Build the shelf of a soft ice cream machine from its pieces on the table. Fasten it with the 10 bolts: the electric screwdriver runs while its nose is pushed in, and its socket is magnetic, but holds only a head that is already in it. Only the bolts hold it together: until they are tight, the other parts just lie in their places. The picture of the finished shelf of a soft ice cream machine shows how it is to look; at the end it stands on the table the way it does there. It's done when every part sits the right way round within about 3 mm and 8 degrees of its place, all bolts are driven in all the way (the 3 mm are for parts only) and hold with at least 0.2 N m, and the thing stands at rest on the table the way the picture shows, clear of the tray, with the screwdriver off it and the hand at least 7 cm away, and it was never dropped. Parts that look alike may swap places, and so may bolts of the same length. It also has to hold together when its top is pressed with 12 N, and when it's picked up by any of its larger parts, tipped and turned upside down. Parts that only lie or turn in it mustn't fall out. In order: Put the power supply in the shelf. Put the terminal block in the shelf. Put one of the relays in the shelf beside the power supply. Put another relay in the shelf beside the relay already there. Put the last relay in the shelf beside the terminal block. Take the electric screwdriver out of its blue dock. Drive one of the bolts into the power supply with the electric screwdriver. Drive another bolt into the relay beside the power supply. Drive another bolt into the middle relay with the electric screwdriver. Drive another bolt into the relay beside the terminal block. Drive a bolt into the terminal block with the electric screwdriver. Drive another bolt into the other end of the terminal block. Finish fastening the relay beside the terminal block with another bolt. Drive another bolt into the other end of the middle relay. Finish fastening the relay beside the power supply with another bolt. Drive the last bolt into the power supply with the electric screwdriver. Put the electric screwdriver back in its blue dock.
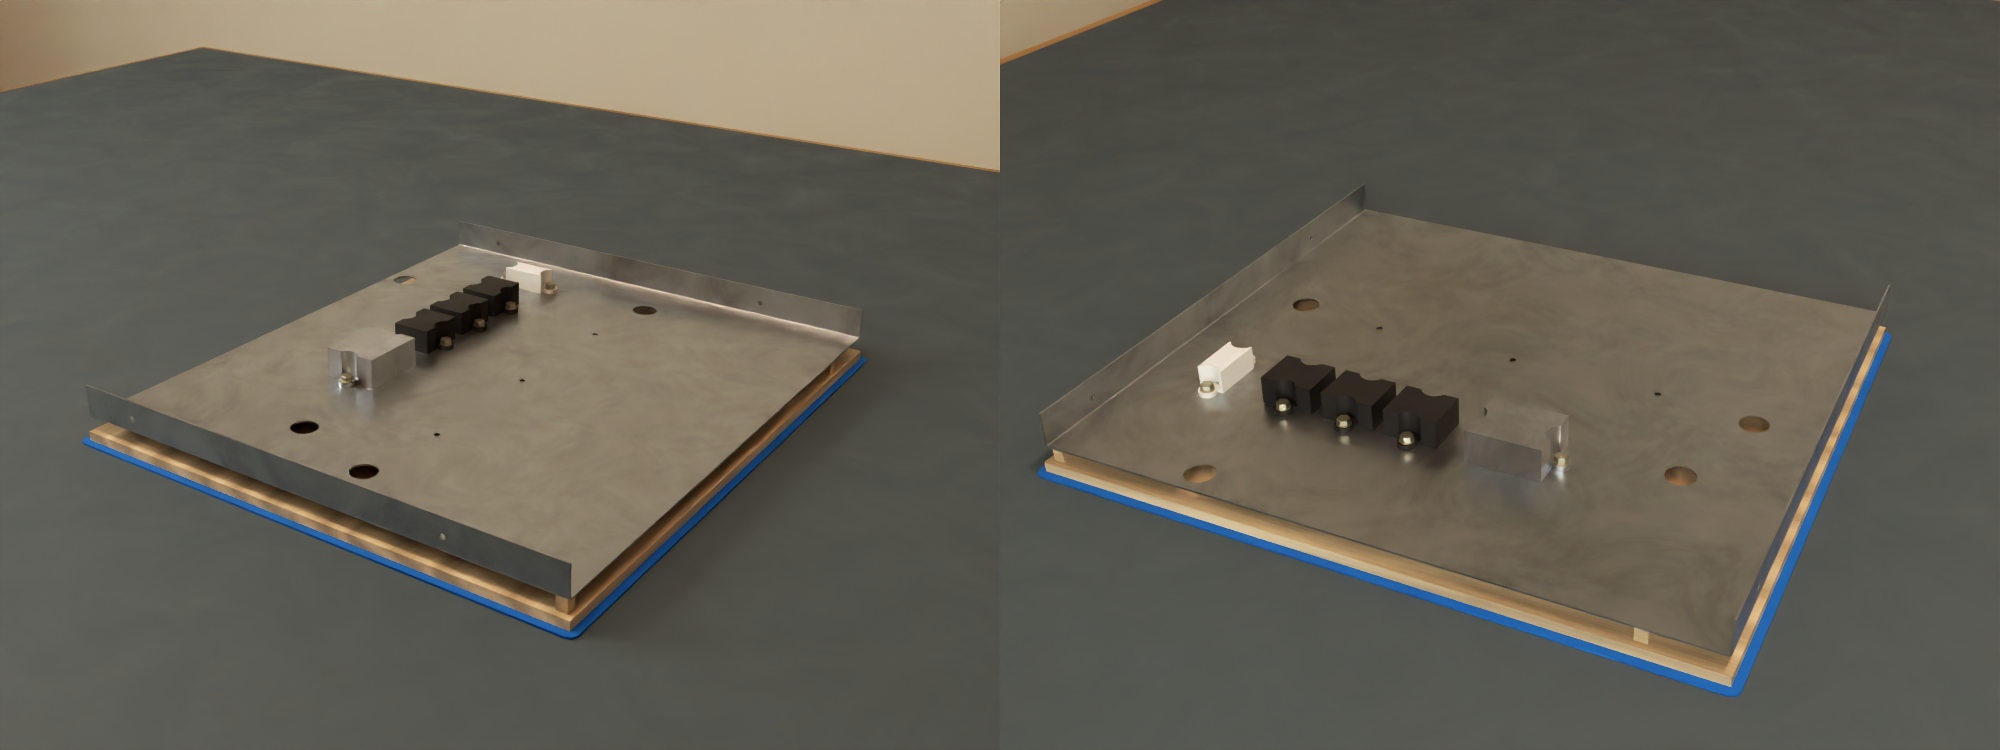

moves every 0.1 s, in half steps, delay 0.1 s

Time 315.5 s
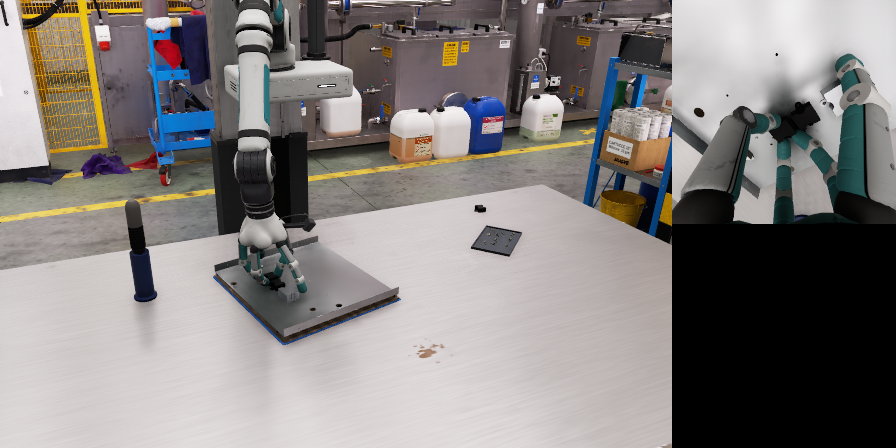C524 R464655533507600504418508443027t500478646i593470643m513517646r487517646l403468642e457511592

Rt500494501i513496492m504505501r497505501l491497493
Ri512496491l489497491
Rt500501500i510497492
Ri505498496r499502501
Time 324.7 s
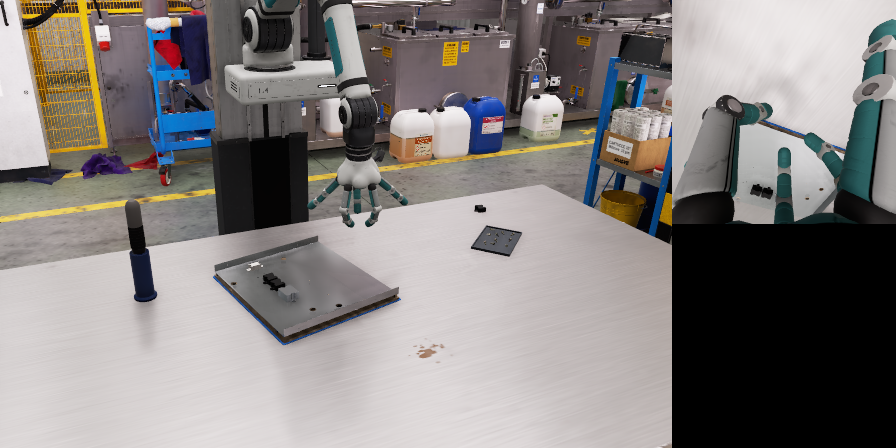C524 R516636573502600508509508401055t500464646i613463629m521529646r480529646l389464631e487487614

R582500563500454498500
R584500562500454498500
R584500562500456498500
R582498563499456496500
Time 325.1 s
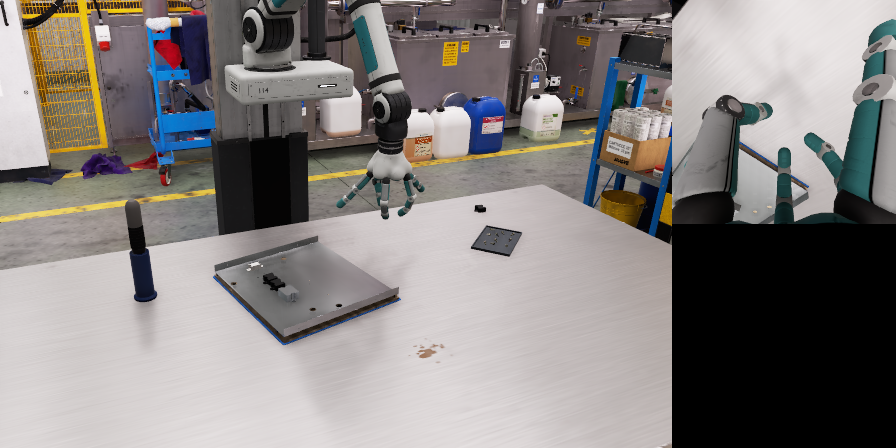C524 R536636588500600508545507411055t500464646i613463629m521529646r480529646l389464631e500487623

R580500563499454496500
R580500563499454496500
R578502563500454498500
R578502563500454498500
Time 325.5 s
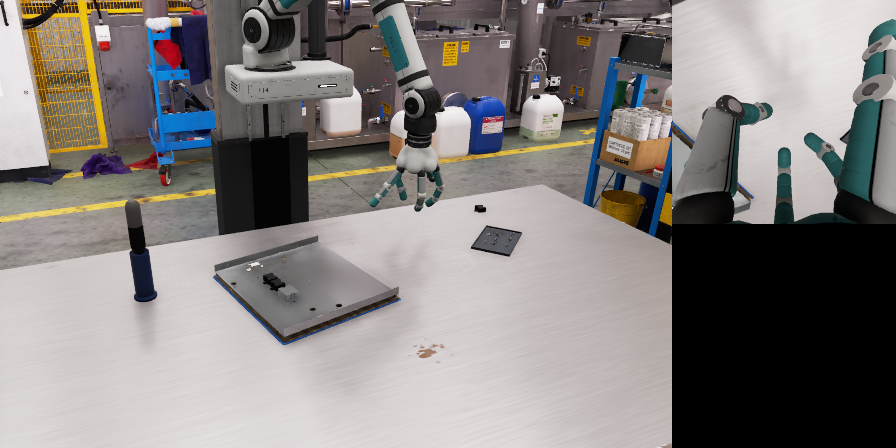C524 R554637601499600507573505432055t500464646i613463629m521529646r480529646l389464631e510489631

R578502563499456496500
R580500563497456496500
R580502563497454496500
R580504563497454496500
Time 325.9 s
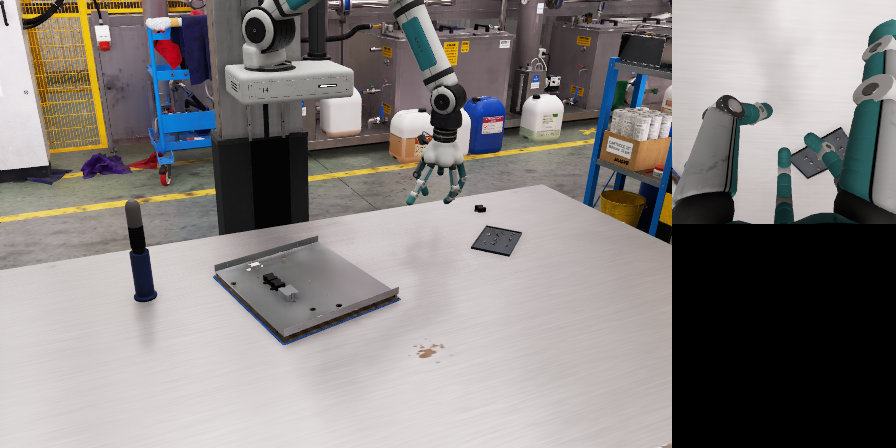C524 R569637613498600505590504456055t500464646i613463629m521529646r480529646l389464631e517492638

R581506565497454496500
R581510569498454498500
R581514567498456498500
R582516563499456496500
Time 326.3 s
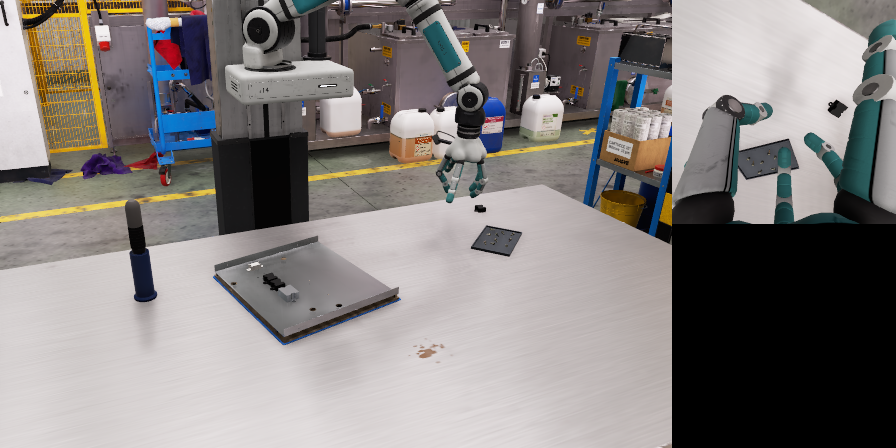C524 R588640627498600503599502489055t500464646i613463629m521529646r480529646l389464631e526498647

R578520559499458496500
R569524555497462496500
R549520538497472496500
R528514521500482498500
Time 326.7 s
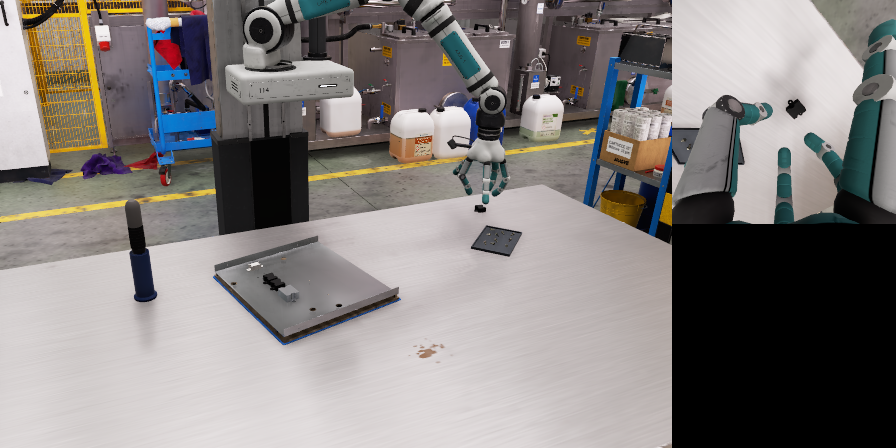C524 R605645639499600501598501520055t500464646i613463629m521529646r480529646l389464631e534511656

R512506508500492498500
hold
R498496500500500498500
hold
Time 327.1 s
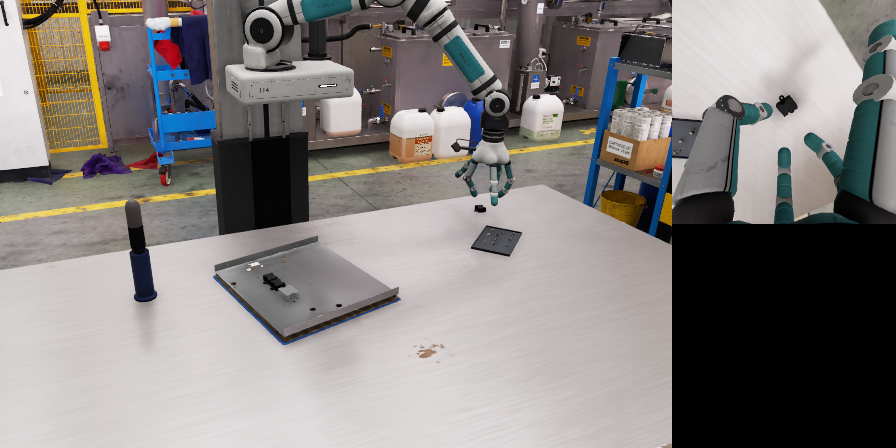C524 R606646640500600500597500524055t500464646i613463629m521529646r480529646l389464631e535512657

hold
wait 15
R496500503
R493506505
R490516510
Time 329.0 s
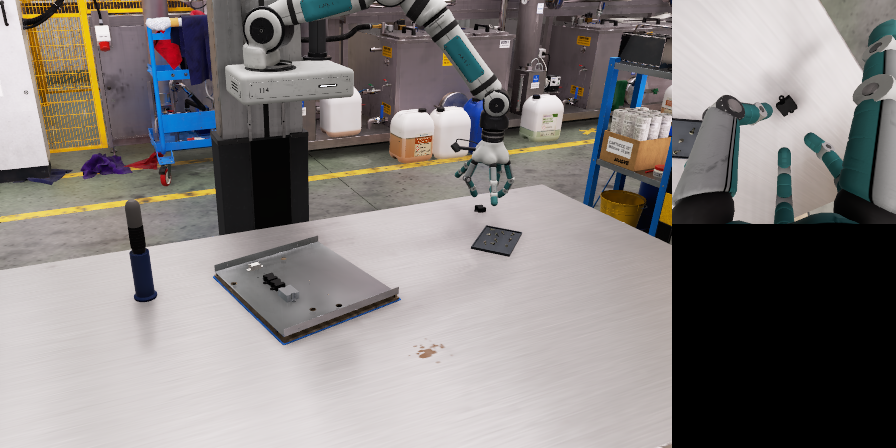C524 R606647640500600501597500524055t500464646i613463629m521529646r480529646l389464631e535512657

R490528512
R490534510
R493534505
R496528501
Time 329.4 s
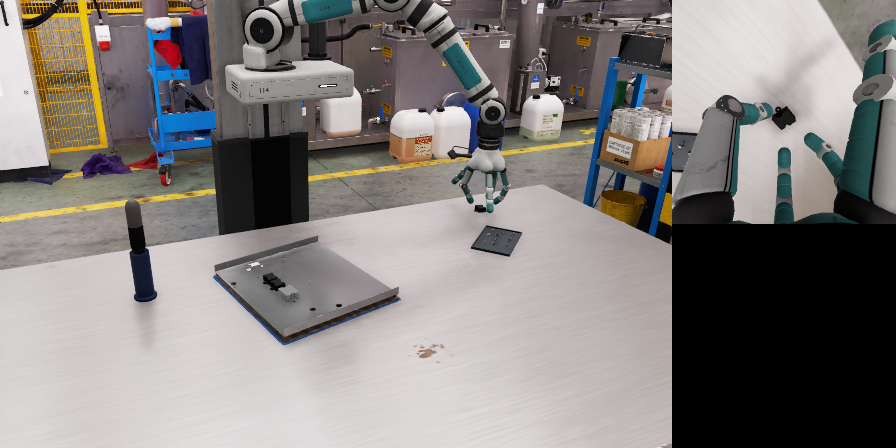C524 R605653642500600501597500524055t500464646i613463629m521529646r480529646l389464631e536515657

R496520501
R498510502
R498506502
hold
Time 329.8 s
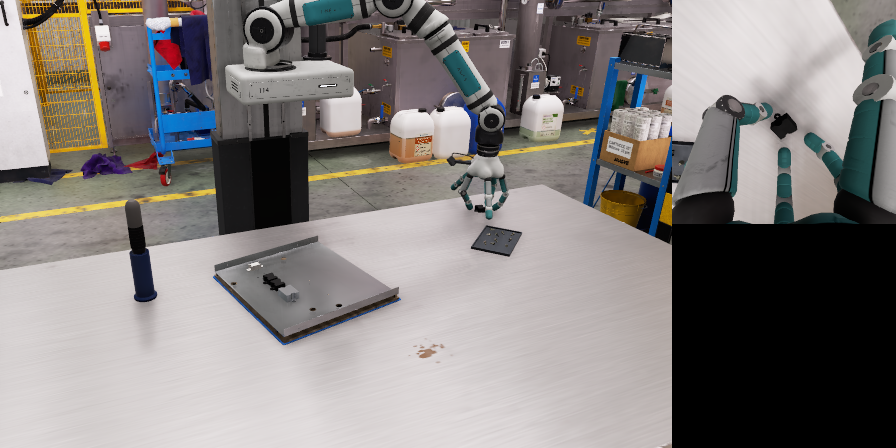C524 R605657642500600501597500524055t500464646i613463629m521529646r480529646l389464631e537519657

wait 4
Rr499500500l499500499
Rt500503500m498497500r501497500
Rt500507500m496494500r504495500
Rt500510500m494492500r506492500l498499498
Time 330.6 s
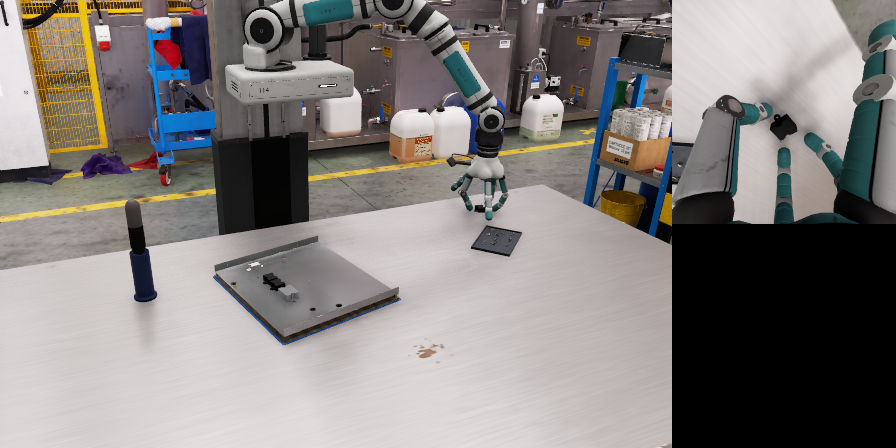C524 R605658642500600501597500524052t500466646i613463629m520527646r480528646l390464631e537519657

Rt500511500m494491500r507491500
Rt500511500m493491500r507491500
Rt500511500m493490500r507491500
Rt500502499m499499499r501499499
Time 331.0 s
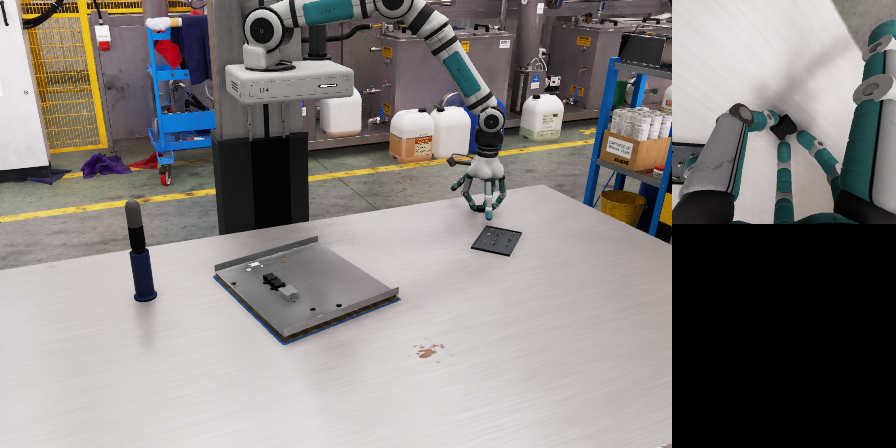C524 R605658642500600501597500524026t500480647i613463629m513517647r487518647l388463630e537519657

Rt500505498i498501502m497496498r503496498l500501500
Rt500510494i495502505m495492495r505492495l503501503
Rt500514493i494502505m492489494r507489494l506502505
Ri494502505l507502505
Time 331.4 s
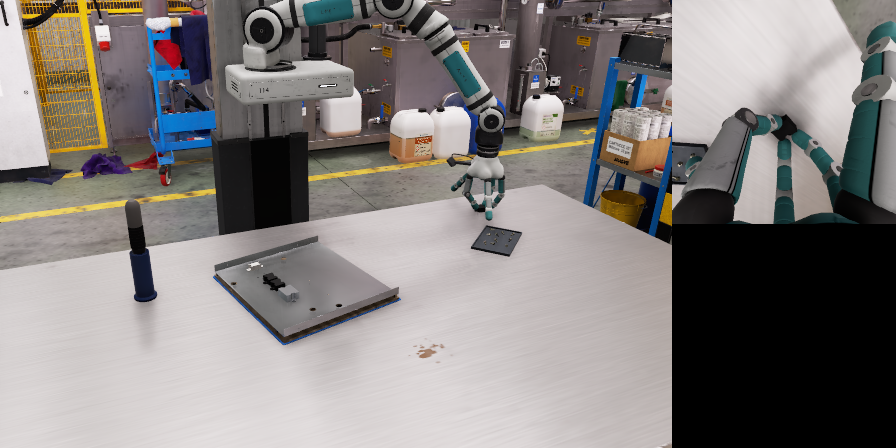C524 R605658642500600501597500524019t500483646i611464631m510514646r490515646l390464632e537519657

Ri494502505m495491495l506502505
Ri494502505l506502504
Ri494502505l506502504
Rr505491495
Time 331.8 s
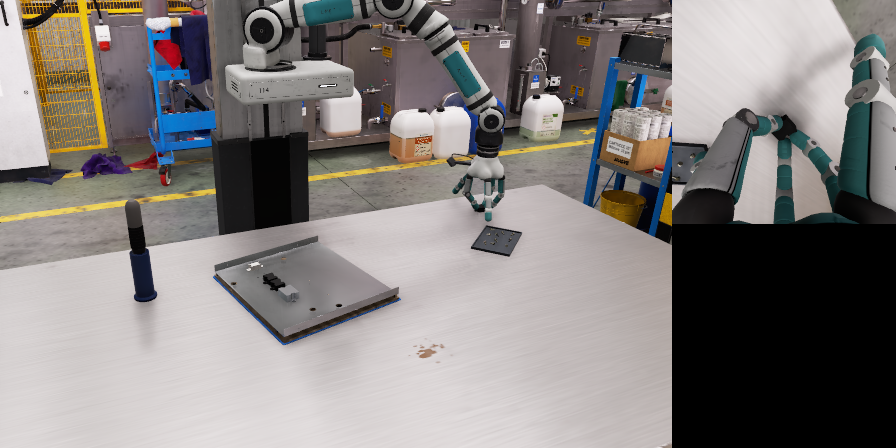C524 R605658642500600501597500524017t500484646i603466638m509513645r491514645l399467639e537519657

Rl506502503
Rl506502503
Rl506502503
Rm496491495l506502503
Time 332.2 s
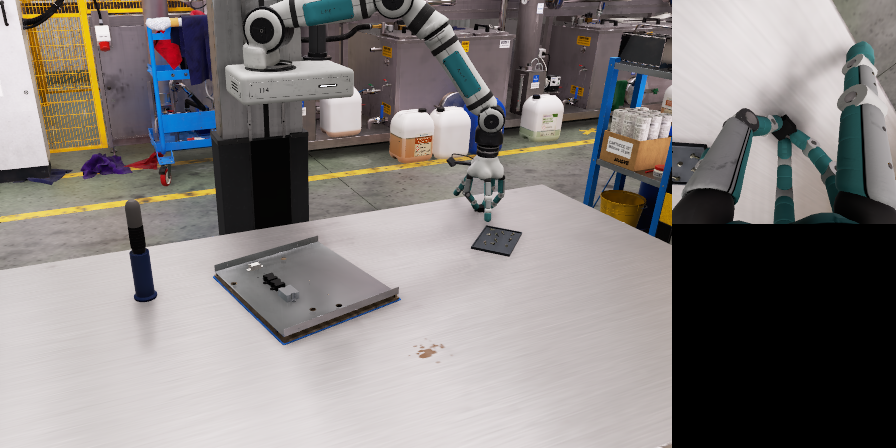C524 R605658642500600501597500524017t500484646i600468640m509513645r491514645l406469643e537519657

hold
R496494501r504491495
R494488499
R482480491500508500500
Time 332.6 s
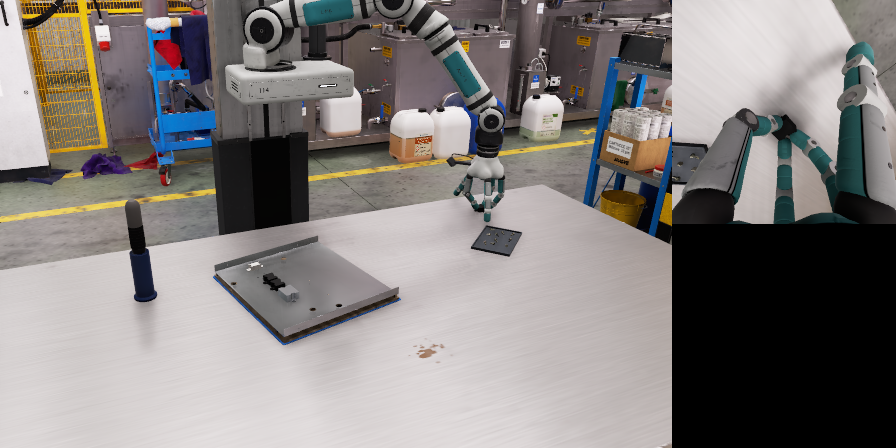C524 R605657642500600501597500524017t500484646i600468640m509513645r491514645l411471645e537518657

R463474476500520500500
R444470461500532500500
R426474448500540500500t500513493
R417478444500546500500m496491495
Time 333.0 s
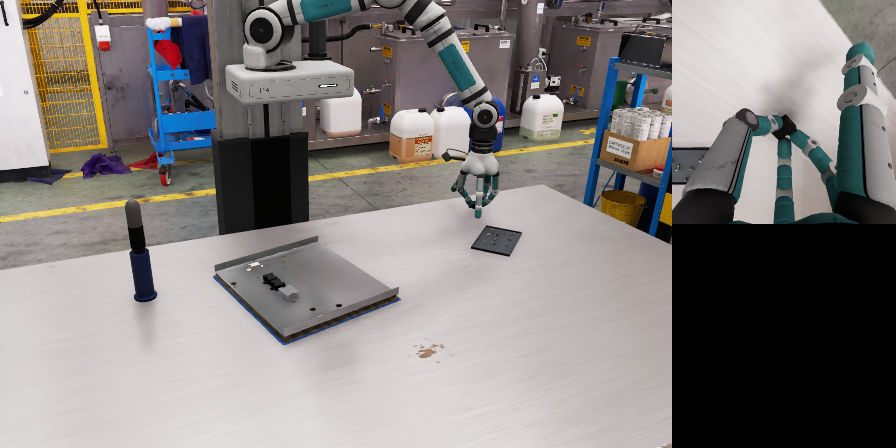C524 R598653637500600500599500511017t500484646i600468640m509513645r491514645l411471645e534512654

R414480440500548500500
R416480440500548500500
R416484438500546500500
R414486438500546502500
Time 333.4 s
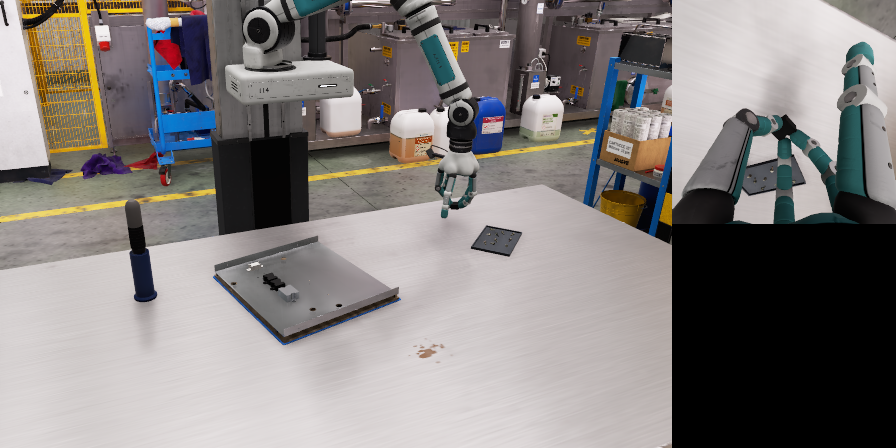C524 R578648623501600501596499472017t500484646i600468640m509513645r491514645l411471645e525499644

R412488438500548502500
R411488443500548500500r503490496
R409490445500546500500m497490495
R409492445500546500500
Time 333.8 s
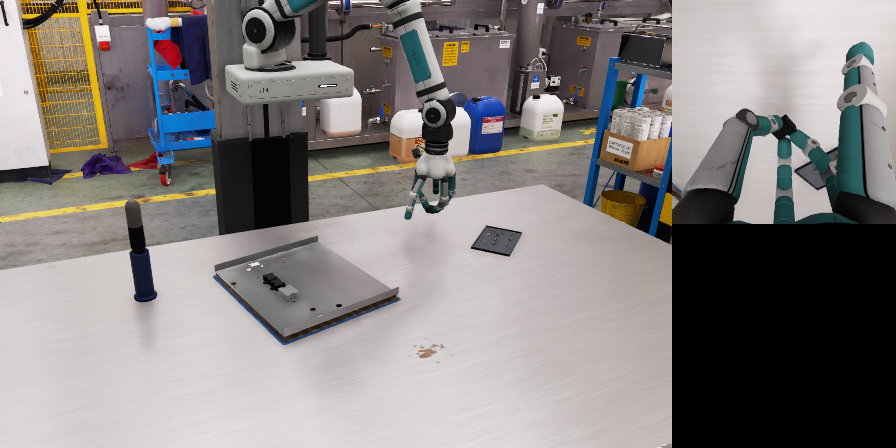C524 R559646610501600501580500441017t500484646i600468640m509513645r490514646l411471645e516493635

R410494439500548500500r504490495
R410496437500548502500
R412494436500548502500
R412494436500546500500
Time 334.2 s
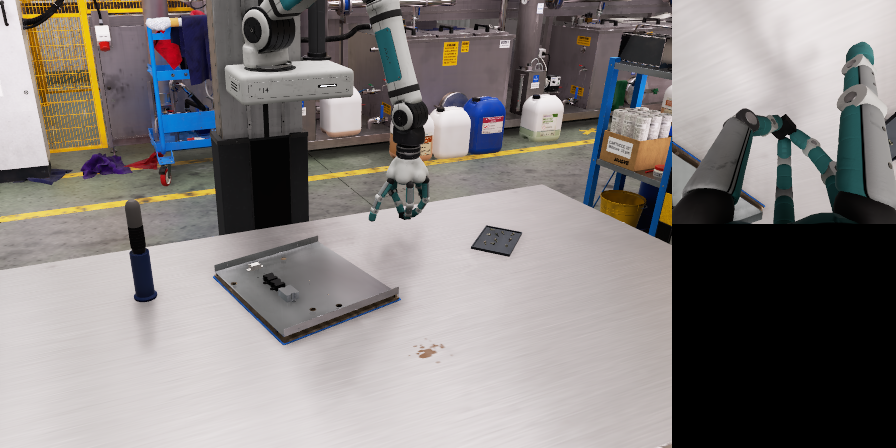C524 R543646599502600501558500419017t500484646i600468640m509513645r491514646l411471645e509491627

R412492436498546500500m497491495
R412494438498548502500
R416494440500548502500
R416496440500548500500
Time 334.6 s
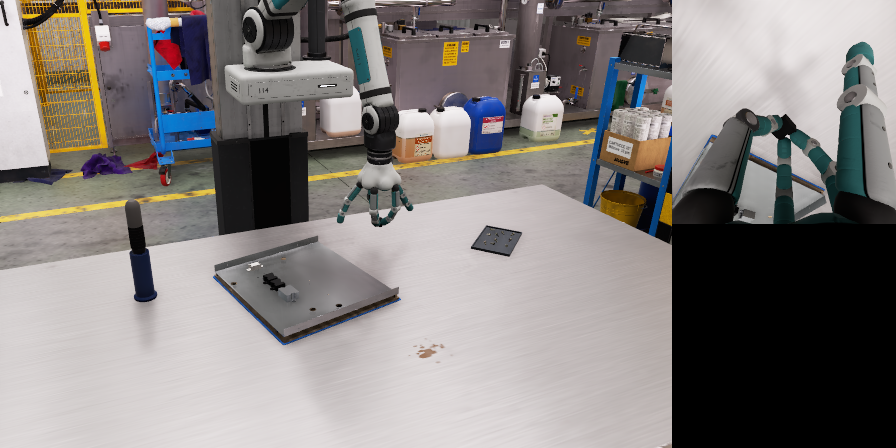C524 R524645585501600501526500404017t500484646i600468640m509513645r491514646l411471645e497489618

R412498440500548500500
R410498441500546500500
R412496440500546500500
R412494440500548502500
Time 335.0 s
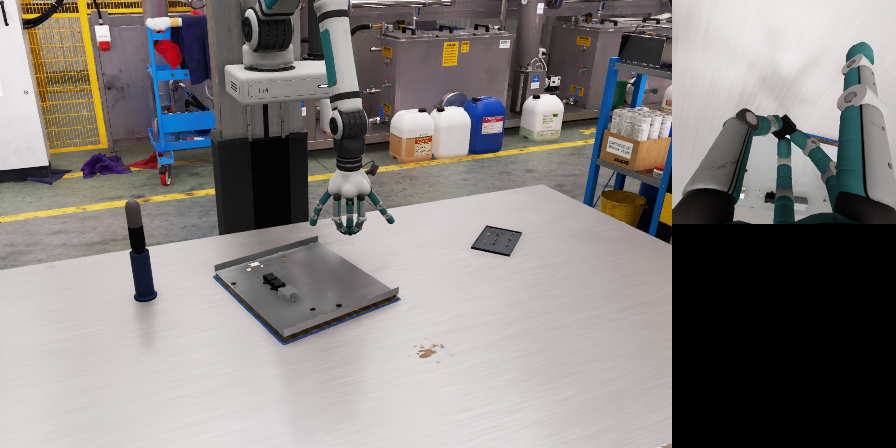C524 R504644571502600501487501401016t500484646i600468640m509513645r491514646l411471645e482490609

R412496440500548502500
R412498440500546500500r503490495
R409498443500548500500
R409502445500548502500
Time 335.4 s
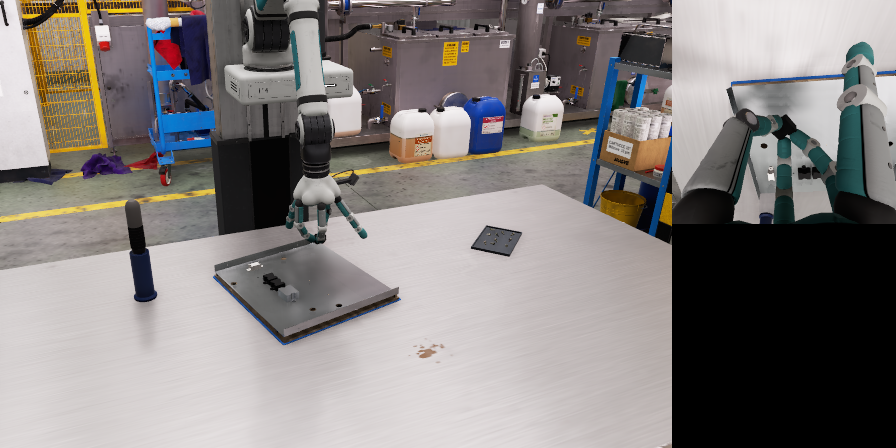C524 R485644558503600501453502412016t500484646i600468640m509513645r491514646l411471645e470492603

R409506445500546502500m498491496
R415510444500546502500
R421514445500544500500
R439518454498536500500
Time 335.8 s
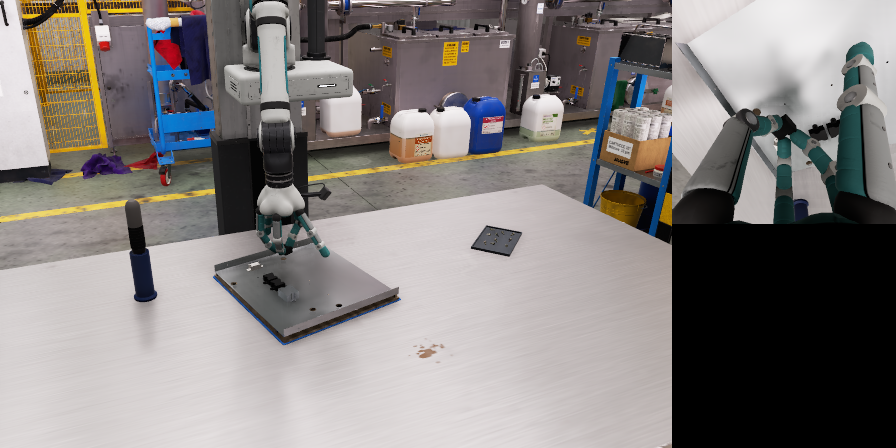C524 R468645547502600501428502430016t500484646i600468640m509513645r491514646l411471645e461496599

R458524467498524502500
R478520481500514502500
R493514493r503490494
R500506500
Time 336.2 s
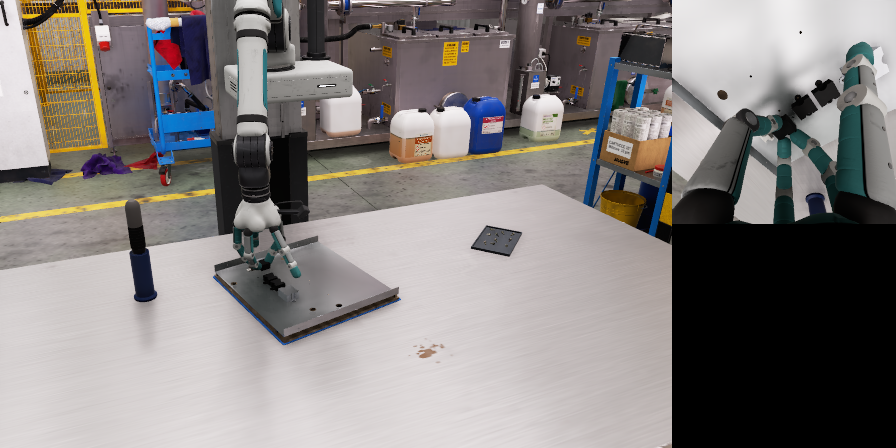C524 R459650539502600501416502446016t500484646i600468640m509513646r491514646l411471645e456503595

hold
hold
Rr502490495
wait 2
Rt500514492
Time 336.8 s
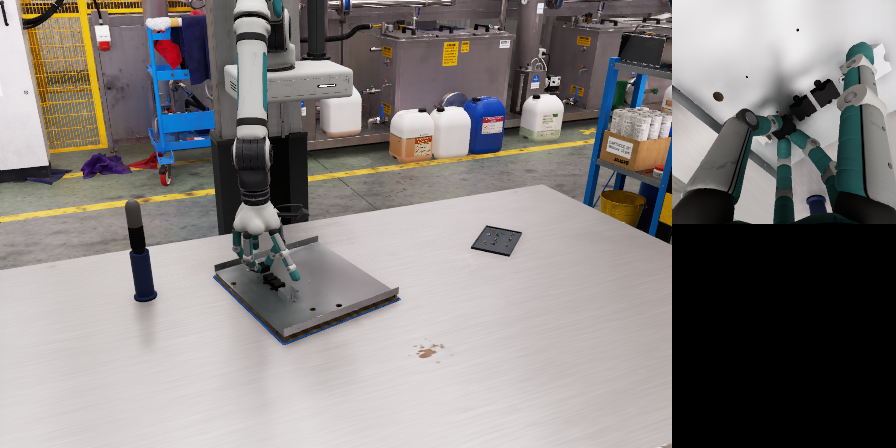C524 R459651539502600501416502446016t500483646i600468640m509513645r491513645l411471645e456504595

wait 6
R500500500
R500502500500500498500
R500506502
R498510502
R498510500r502491496
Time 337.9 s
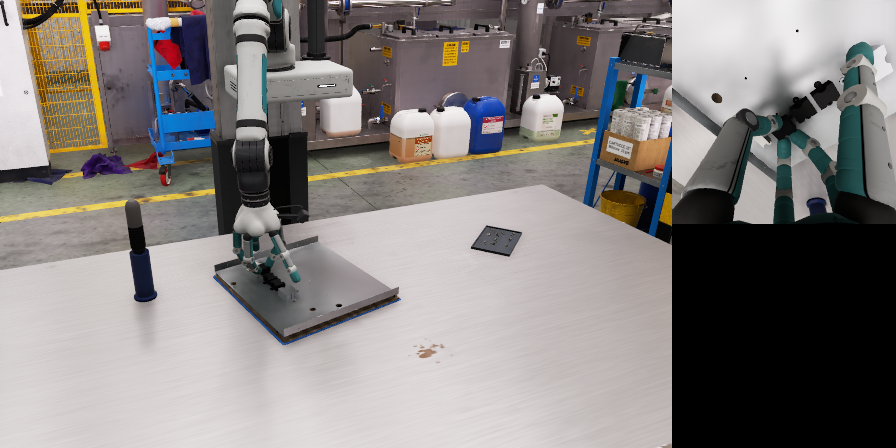C524 R459653539503600501416503446016t500483646i600468640m509513645r491513645l411471645e456505594

R498508500
R498506502500500498500
R498504502
R500502502
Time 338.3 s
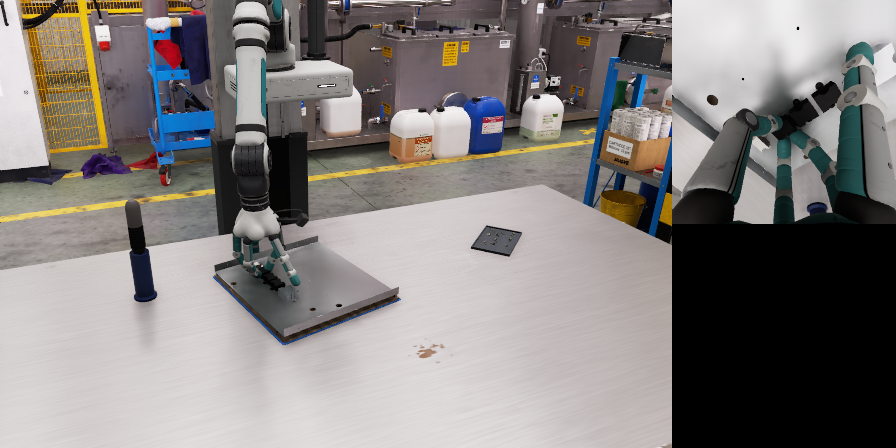C524 R459654539503600501416503446016t500484646i600468640m509513646r490513645l411471645e455506594

hold
hold
hold
Rr503491495
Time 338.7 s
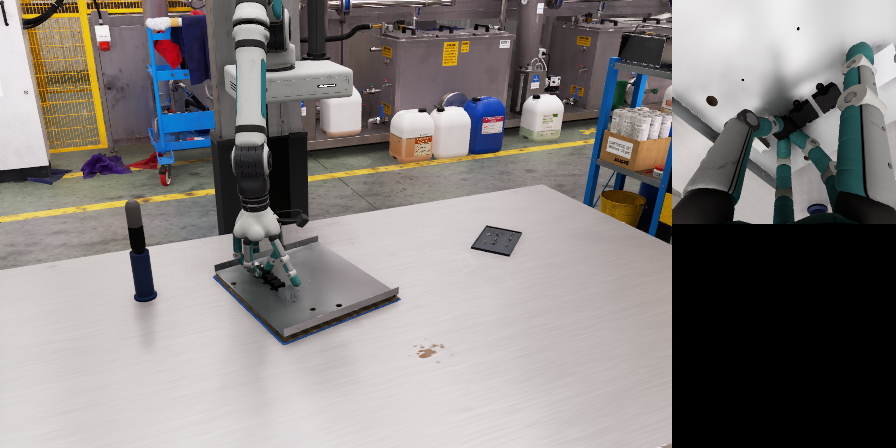C524 R459655539503600501416503446014t500486645i600468640m509512645r491513645l411471645e455506594

Rt500510494r503492496
Rt500505497m499497498r501496498
Rt500499500m500501500r499500500
Rr499501500
R498498500m501501500
Rt500500499r499501500
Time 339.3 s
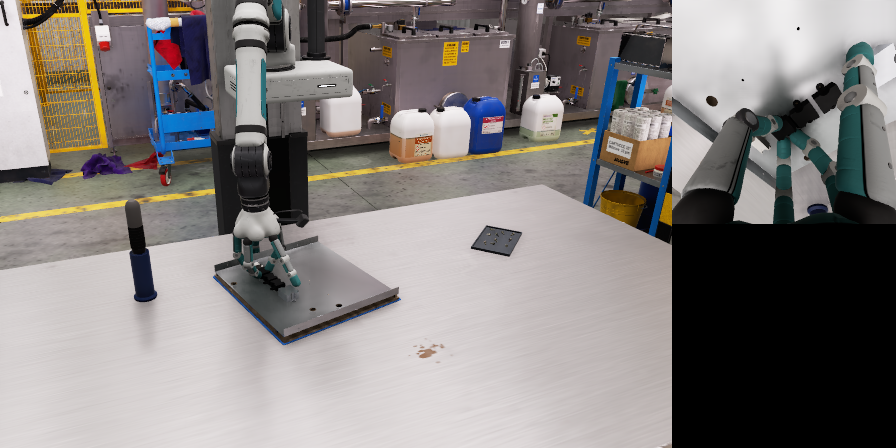C524 R459655539503600501416503446016t500484645i600468640m509513645r490513645l411471645e455506594

Rt500498500m502501500r499502500
Rt500494500i502499498m504505500r496505500l496499498
Rt500489501i506498495m506508501r495507501l487496493
Rt500491501i507498495l487496492
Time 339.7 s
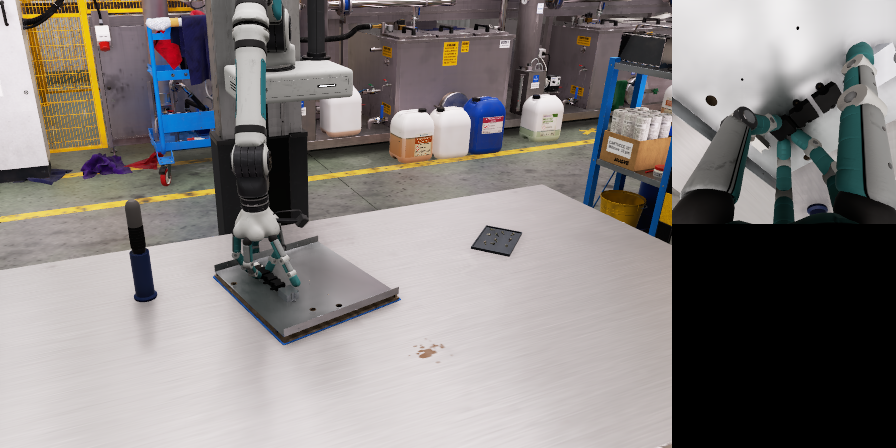C524 R459655539503600501416503446021t500481645i600468640m511515645r489515645l410471645e455506594

Rt500495501i510497492r497504501l487496492
Ri508498493l488496491
Ri506498495l490497492
Rm500501500
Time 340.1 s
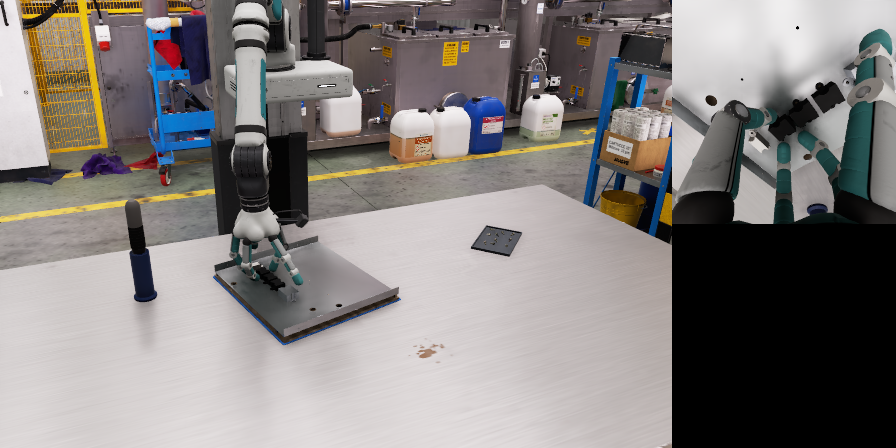C524 R459655539503600501416503446038t500472646i609465633m516521646r484521646l393465635e455506594

Ri502499498r500501500l496499496
R498496502
R500496502l497499497
R500494502
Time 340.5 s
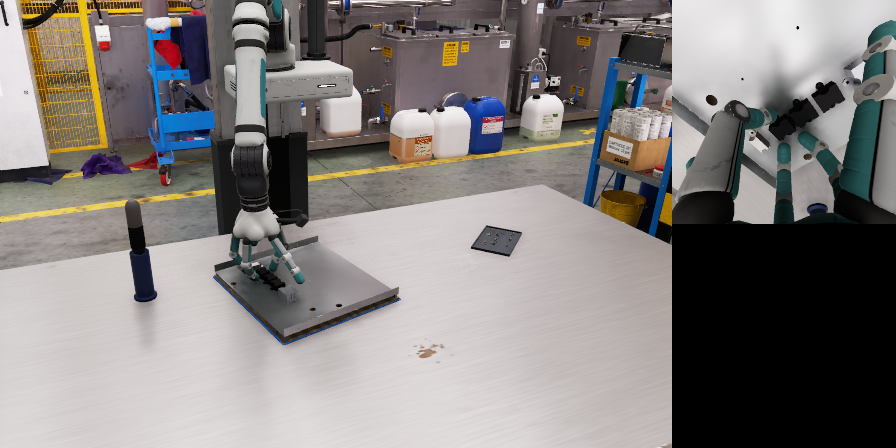C524 R459654539503600501416503446039t500472646i613463629m516522646r484522646l389465631e455506594

R500494502
R498486502
R496478503t500499500m501501500r499501500l497499497
R492466503t500495500m503504500r497504500
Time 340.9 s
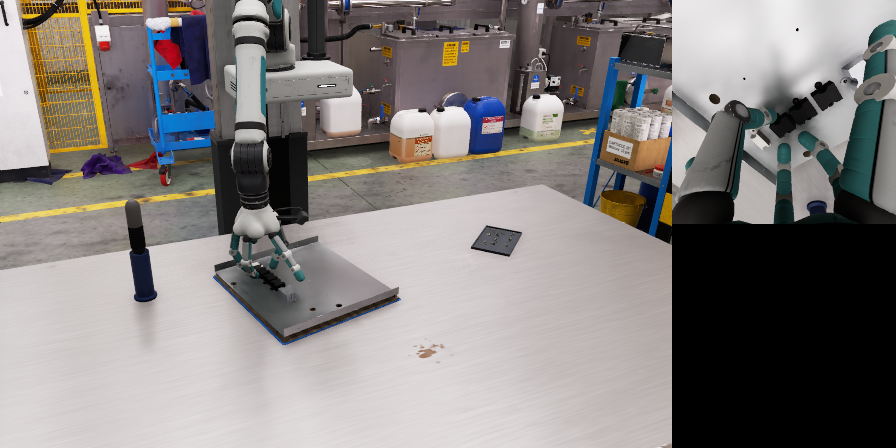C524 R459652539503600501416503446039t500472646i613463629m516522646r484523646l389464631e455504595

R489456504t500492500m505507500r495506500
R489458504t500494500l498499498
R491466504
R494480503
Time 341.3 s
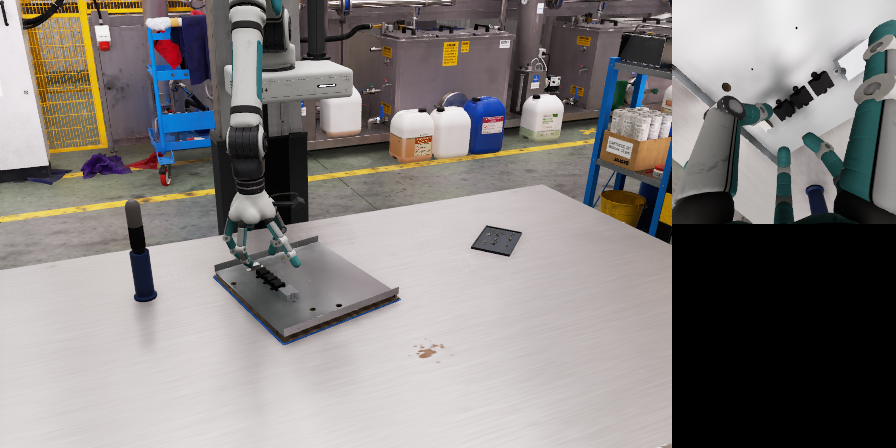C524 R456644540504600501416503446054t500465646i613463629m520528646r479528646l387464629e454498598

Rl500500499
hold
hold
Rl498499498
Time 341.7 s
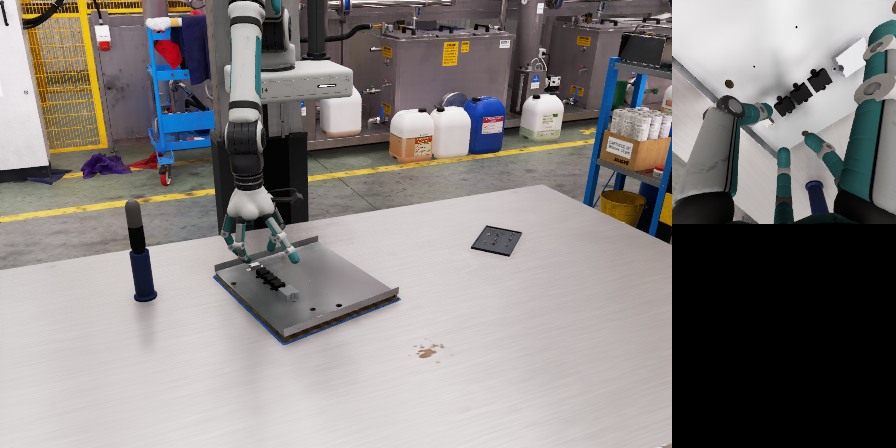C524 R456643540503600501416503446055t500465646i613463629m521529646r479529646l390464632e454497598

Rl498499498
hold
Rl496499496
Rl496499496
hold
hold
Rl497499497
hold
Rl496499496
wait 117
B500501500
B500510500
B499524500
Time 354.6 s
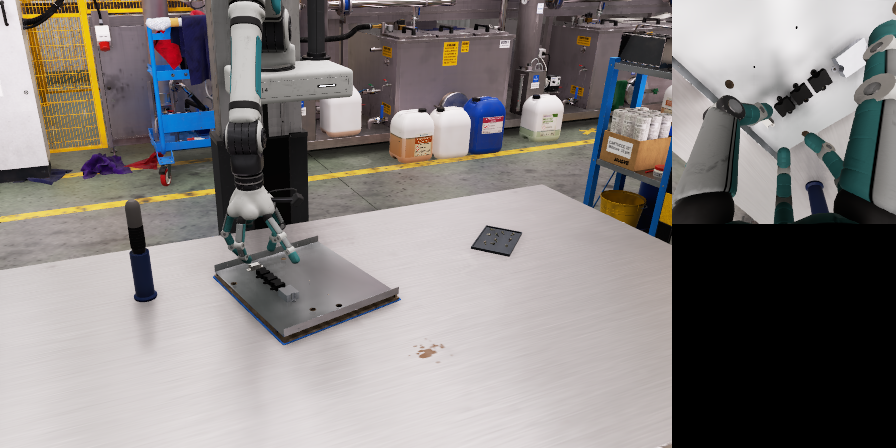C524 R456643540504600501416503446055t500465646i613463629m521529646r479529646l389464631e454497598

B499535500
B499536500
B499526500
hold
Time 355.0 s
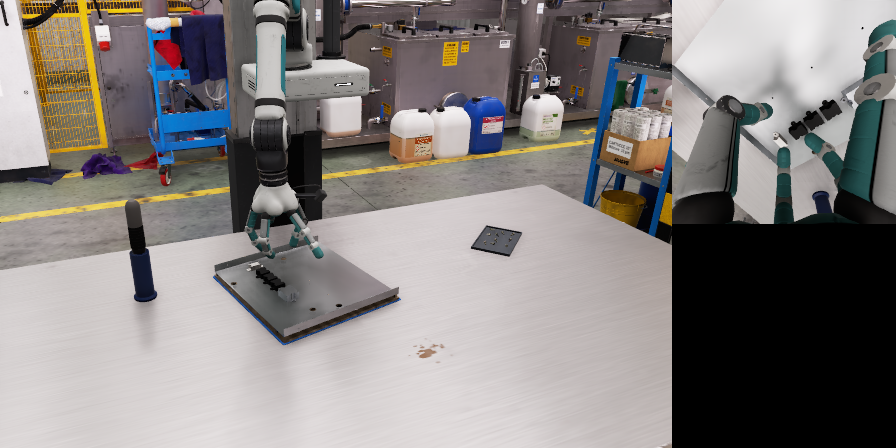C524 R470643546503600501416503446055t500465646i613463629m521529646r479529646l389464631e465497603

hold
hold
hold
hold
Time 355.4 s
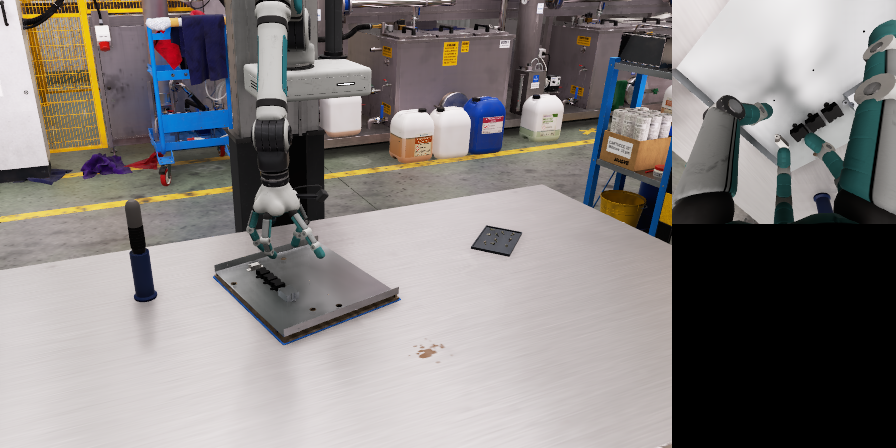C524 R469643546504600501416504446055t500465646i613463629m521529646r479529646l389464631e467497604

hold
hold
hold
hold
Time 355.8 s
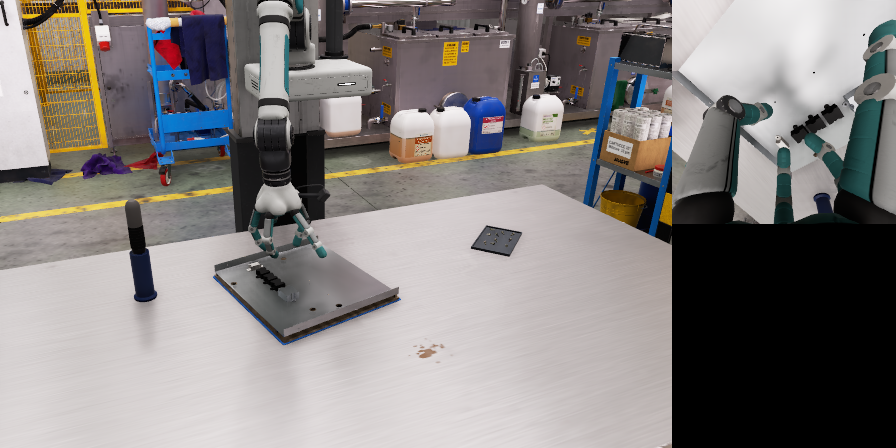C524 R470643546503600501416503446055t500465646i613463629m521529646r479529646l389464631e467497604

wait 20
Rt500493502i497501503m504505502r496505502l500499500
Rt500476505i489504509m514519505r486519505l509502507
Rt500461503i480507514m524533503r476534503l518506512
Rt500456498i477508514m527537498r473537498l523508513
